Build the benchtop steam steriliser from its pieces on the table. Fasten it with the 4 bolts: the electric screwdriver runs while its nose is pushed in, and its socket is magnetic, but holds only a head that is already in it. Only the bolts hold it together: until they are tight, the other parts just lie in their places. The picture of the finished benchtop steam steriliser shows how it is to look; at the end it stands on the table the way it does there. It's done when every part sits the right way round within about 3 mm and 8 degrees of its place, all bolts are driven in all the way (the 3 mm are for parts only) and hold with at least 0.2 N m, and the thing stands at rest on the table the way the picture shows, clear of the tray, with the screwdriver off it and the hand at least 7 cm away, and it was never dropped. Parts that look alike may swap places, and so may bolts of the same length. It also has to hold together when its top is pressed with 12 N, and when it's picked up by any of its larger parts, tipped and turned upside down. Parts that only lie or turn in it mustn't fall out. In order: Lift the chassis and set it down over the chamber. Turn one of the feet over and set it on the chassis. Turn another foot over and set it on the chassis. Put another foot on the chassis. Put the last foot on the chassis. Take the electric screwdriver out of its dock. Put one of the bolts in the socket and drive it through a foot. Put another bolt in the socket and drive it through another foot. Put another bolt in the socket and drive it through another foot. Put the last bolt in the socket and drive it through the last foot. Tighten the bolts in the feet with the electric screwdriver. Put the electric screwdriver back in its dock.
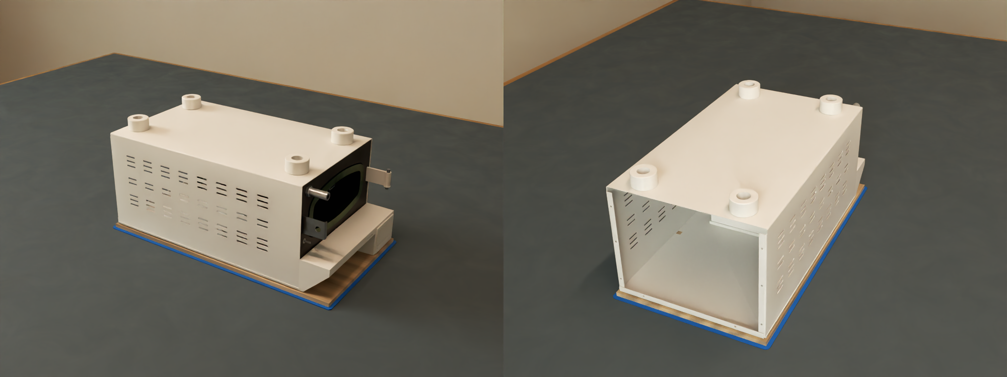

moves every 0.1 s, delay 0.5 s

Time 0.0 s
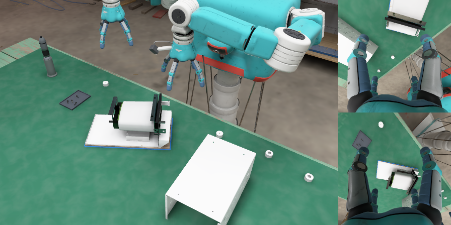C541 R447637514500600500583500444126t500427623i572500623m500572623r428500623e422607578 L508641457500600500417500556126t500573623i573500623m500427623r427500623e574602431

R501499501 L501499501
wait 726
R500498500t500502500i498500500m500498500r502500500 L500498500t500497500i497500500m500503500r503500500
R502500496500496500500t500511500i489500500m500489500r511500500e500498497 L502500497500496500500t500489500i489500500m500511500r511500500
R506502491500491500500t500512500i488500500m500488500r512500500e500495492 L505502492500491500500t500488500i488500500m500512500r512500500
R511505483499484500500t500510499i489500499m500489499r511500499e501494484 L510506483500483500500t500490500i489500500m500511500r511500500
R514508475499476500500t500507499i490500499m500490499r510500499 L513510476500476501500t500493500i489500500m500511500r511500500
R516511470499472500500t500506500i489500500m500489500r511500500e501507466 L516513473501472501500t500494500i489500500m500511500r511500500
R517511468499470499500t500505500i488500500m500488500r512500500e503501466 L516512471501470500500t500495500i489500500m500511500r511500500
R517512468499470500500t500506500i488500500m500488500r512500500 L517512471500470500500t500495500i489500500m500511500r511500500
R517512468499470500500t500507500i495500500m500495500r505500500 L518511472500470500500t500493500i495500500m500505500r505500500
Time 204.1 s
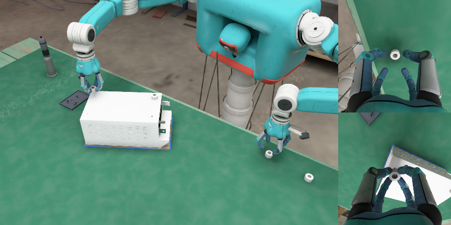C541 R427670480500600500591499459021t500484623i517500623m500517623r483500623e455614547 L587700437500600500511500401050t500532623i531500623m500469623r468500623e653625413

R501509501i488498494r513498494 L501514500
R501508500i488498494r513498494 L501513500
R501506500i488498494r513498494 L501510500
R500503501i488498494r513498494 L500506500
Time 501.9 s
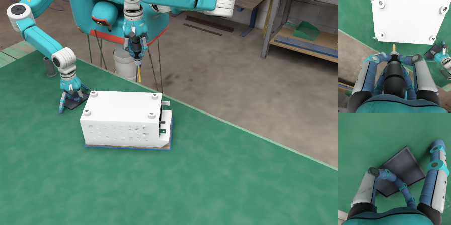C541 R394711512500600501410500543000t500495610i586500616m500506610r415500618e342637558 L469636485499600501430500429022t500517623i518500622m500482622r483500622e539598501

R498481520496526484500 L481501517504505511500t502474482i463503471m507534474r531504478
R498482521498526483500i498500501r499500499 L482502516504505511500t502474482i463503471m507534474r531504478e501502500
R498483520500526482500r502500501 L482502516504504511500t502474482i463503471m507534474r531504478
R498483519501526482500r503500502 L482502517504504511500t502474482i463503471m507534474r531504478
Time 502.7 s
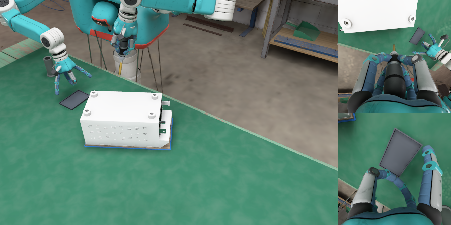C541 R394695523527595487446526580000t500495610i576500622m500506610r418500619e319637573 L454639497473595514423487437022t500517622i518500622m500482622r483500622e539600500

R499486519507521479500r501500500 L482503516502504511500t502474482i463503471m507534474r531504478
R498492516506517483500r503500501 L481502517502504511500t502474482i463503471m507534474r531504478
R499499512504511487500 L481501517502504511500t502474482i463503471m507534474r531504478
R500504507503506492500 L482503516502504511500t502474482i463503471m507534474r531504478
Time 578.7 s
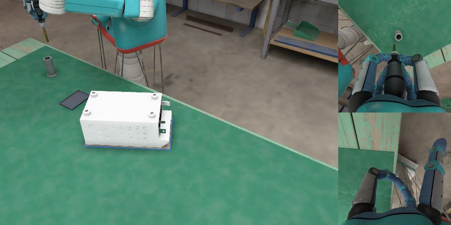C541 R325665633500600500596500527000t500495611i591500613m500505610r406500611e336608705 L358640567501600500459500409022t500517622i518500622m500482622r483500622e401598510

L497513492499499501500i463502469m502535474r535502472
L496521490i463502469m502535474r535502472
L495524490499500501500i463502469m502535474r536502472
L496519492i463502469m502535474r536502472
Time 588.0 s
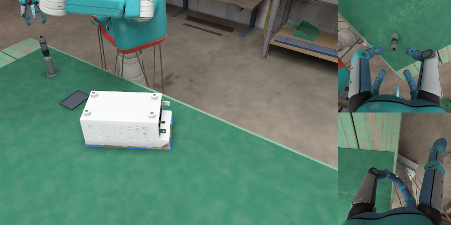C541 R325665633500600500596500527000t500495611i591500613m500505610r406500611e336608705 L355641562500600500459500409066t500540623i540500623m500460623r460500623e401598508

hold
hold
hold
hold
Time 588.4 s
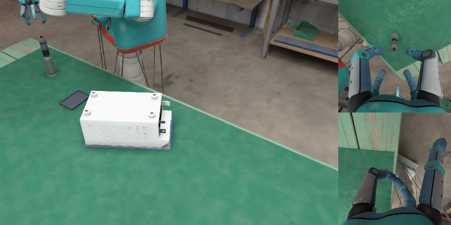C541 R325665633500600500596500527000t500495611i591500613m500505610r406500611e336608705 L355641562500600500459500409066t500540623i540500623m500460623r460500623e401598508

hold
hold
hold
hold
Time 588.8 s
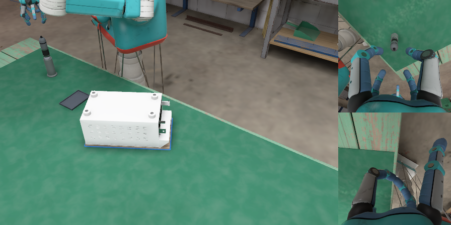C541 R325665633500600500596500527000t500495611i591500613m500505610r406500611e336608705 L355641562500600500459500409066t500540623i540500623m500460623r460500623e401598508

hold
hold
hold
hold
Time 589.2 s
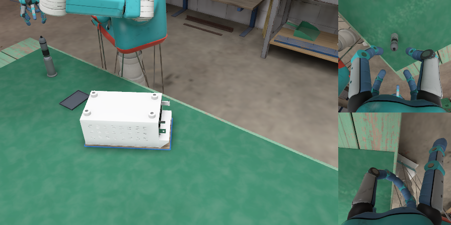C541 R325665633500600500596500527000t500495611i591500613m500505610r406500611e336608705 L355641562500600500459500409066t500540623i540500623m500460623r460500623e401598508

hold
hold
hold
hold
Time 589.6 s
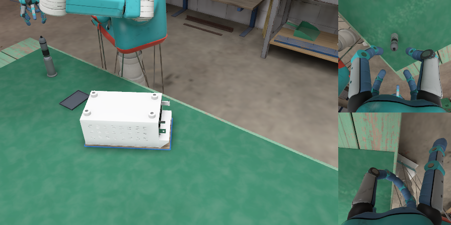C541 R325665633500600500596500527000t500495611i591500613m500505610r406500611e336608705 L355641562500600500459500409066t500540623i540500623m500460623r460500623e401598508

hold
hold
hold
hold
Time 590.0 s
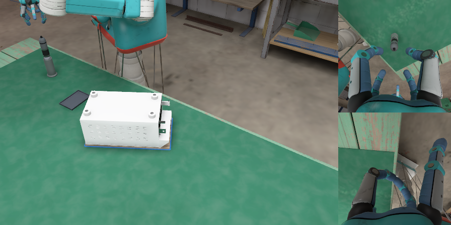C541 R325665633500600500596500527000t500495611i591500613m500505610r406500611e336608705 L355641562500600500459500409066t500540623i540500623m500460623r460500623e401598508

hold
hold
hold
hold
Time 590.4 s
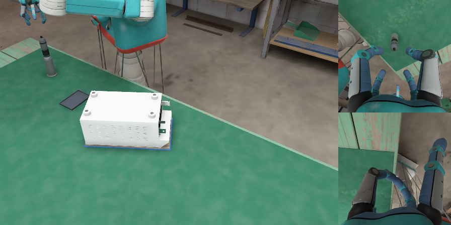C541 R325665633500600500596500527000t500495611i591500613m500505610r406500611e336608705 L355641562500600500459500409066t500540623i540500623m500460623r460500623e401598508

hold
hold
hold
hold
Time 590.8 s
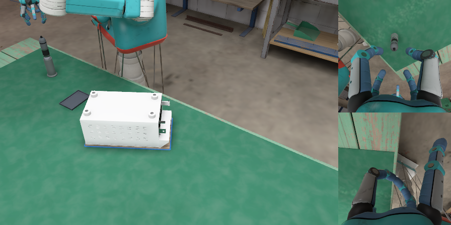C541 R325665633500600500596500527000t500495611i591500613m500505610r406500611e336608705 L355641562500600500459500409066t500540623i540500623m500460623r460500623e401598508

hold
hold
hold
hold
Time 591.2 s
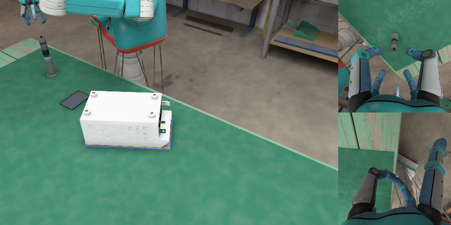C541 R325665633500600500596500527000t500495611i591500613m500505610r406500611e336608705 L355641562500600500459500409066t500540623i540500623m500460623r460500623e401598508

hold
hold
hold
hold
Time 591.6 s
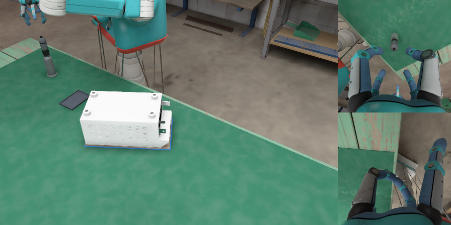C541 R325665633500600500596500527000t500495611i591500613m500505610r406500611e336608705 L355641562500600500459500409066t500540623i540500623m500460623r460500623e401598508

hold
hold
hold
hold
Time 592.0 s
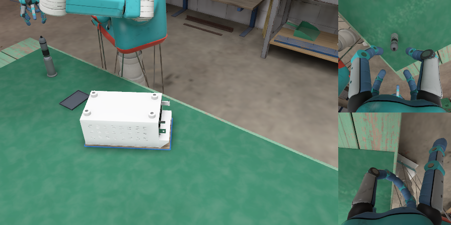C541 R325665633500600500596500527000t500495611i591500613m500505610r406500611e336608705 L355641562500600500459500409066t500540623i540500623m500460623r460500623e401598508

hold
hold
hold
hold
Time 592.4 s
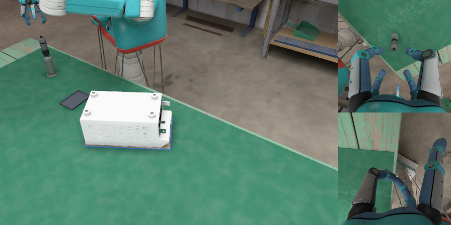C541 R325665633500600500596500527000t500495611i591500613m500505610r406500611e336608705 L355641562500600500459500409066t500540623i540500623m500460623r460500623e401598508

hold
hold
hold
hold
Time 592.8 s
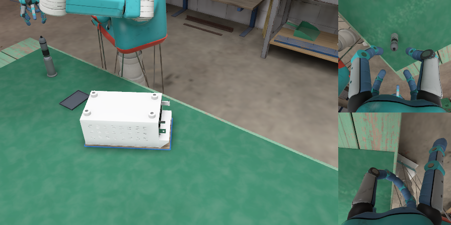C541 R325665633500600500596500527000t500495611i591500613m500505610r406500611e336608705 L355641562500600500459500409066t500540623i540500623m500460623r460500623e401598508

hold
hold
hold
hold
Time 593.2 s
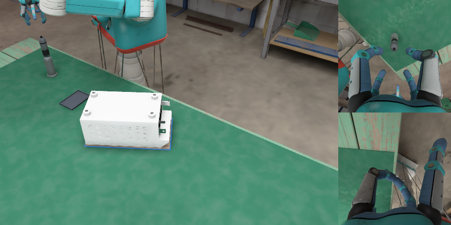C541 R325665633500600500596500527000t500495611i591500613m500505610r406500611e336608705 L355641562500600500459500409066t500540623i540500623m500460623r460500623e401598508

hold
hold
hold
hold
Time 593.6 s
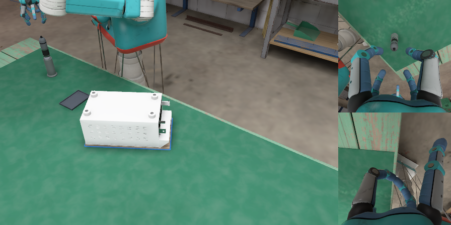C541 R325665633500600500596500527000t500495611i591500613m500505610r406500611e336608705 L355641562500600500459500409066t500540623i540500623m500460623r460500623e401598508

hold
hold
hold
hold
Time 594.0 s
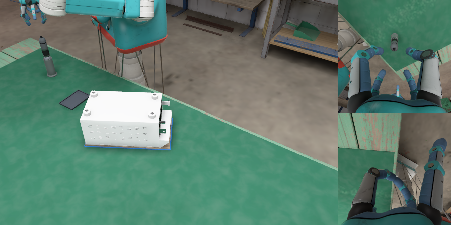C541 R325665633500600500596500527000t500495611i591500613m500505610r406500611e336608705 L355641562500600500459500409066t500540623i540500623m500460623r460500623e401598508

hold
hold
hold
hold
